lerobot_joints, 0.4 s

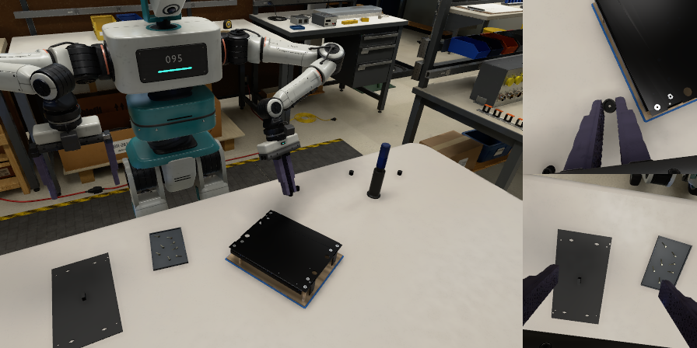R joints 119 67 -111 119 -77 90 -130, 379 -302 262, 0 0 -100, 0 100 0, 128. L joints 86 59 -109 130 -133 74 -87, 431 248 110, 41 9 -91, 20 -98 0, 16. Torso joints 388. Base. Camera 1187 -244 782, -73 38 -57, 45 89 2
{"right_j1.pos": 119.2, "right_j2.pos": 67.0, "right_j3.pos": -110.6, "right_j4.pos": 119.4, "right_j5.pos": -77.2, "right_j6.pos": 90.3, "right_j7.pos": -129.6, "right_grip.pos": 100, "left_j1.pos": 85.9, "left_j2.pos": 58.5, "left_j3.pos": -109.4, "left_j4.pos": 129.7, "left_j5.pos": -132.5, "left_j6.pos": 73.8, "left_j7.pos": -87.0, "left_grip.pos": 12, "t1.pos": 388.4, "forward.pos": 0.0, "left.pos": 0.0, "turn_left.pos": 0.0}

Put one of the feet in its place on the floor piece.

{"right_j1.pos": 119.2, "right_j2.pos": 67.0, "right_j3.pos": -110.6, "right_j4.pos": 119.4, "right_j5.pos": -77.3, "right_j6.pos": 90.2, "right_j7.pos": -129.6, "right_grip.pos": 100, "left_j1.pos": 86.5, "left_j2.pos": 60.1, "left_j3.pos": -110.9, "left_j4.pos": 129.3, "left_j5.pos": -132.3, "left_j6.pos": 64.4, "left_j7.pos": -104.6, "left_grip.pos": 0, "t1.pos": 388.4, "forward.pos": 0.0, "left.pos": 0.0, "turn_left.pos": 0.0}
